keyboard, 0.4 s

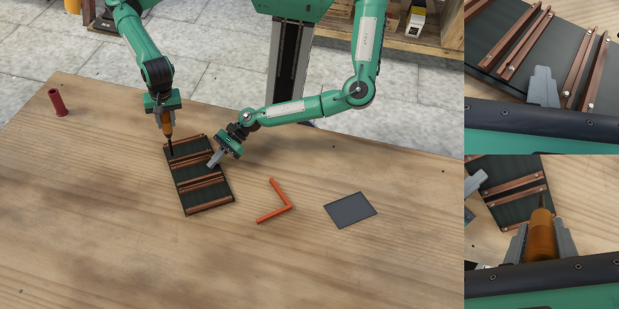R -209 918 890, 0 100 -1, -97 0 -23, 33. L -70 1092 856, -66 51 -55, -64 0 77, 0. Base. Camera 1122, 0 77 64, 100 0 0

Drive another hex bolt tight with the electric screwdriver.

R> a16 r6 w55 x10 L> w1 z3
